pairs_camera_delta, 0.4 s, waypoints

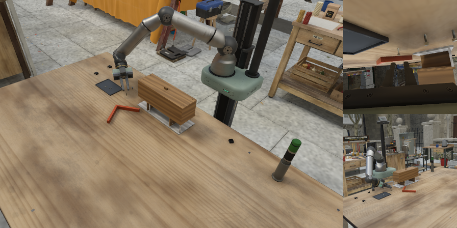R -258 -145 1411, 23 92 -33, 96 -17 22, 16. Base. Camera 1620, 6 -76 -65

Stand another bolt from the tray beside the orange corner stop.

position x=+0 y=+0 z=+0 | base forward=+0 left=-29 turn_left=+0.0
